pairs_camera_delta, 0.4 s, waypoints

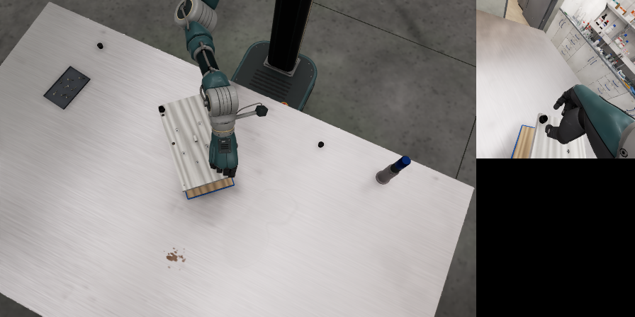R -24 19 1147, -2 34 94, 6 94 -34, 21, tips 15 21 124, 15 72 125, 7 43 74, -10 41 66, -21 39 60. Base. Camera 1310, 1 -31 -95

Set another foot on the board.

position x=-127 y=-61 z=+8 rotation rx=+4.3 ry=+10.0 rz=+14.7 grip=+1 thumb thumb_x=+0 thumb_y=+0 thumb_z=+0 index index_x=+0 index_y=+0 index_z=+0 middle middle_x=+0 middle_y=+0 middle_z=+0 ring ring_x=+0 ring_y=+0 ring_z=+0 little little_x=+0 little_y=+0 little_z=+0 | base forward=+0 left=+0 turn_left=+0.0
